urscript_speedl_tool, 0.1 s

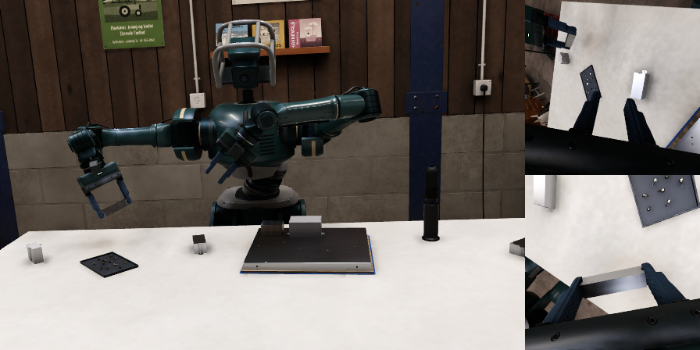R -451 405 1511, 35 93 -3, -77 28 -57, 81. L -145 309 1449, -67 74 5, 74 67 2, 35. Base. Camera 1279, -1 21 98, 100 5 0

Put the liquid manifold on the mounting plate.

speedl(in_tool([0.165, -0.132, 0.010, 0.22, 0.26, -0.79]), a=5) # right
rq_move(97) # right
speedl(in_tool([0.004, -0.017, 0.029, 0.08, 0.07, 0.16]), a=5) # left
rq_move(174) # left
set_base([0.000, 0.000, 0.00])
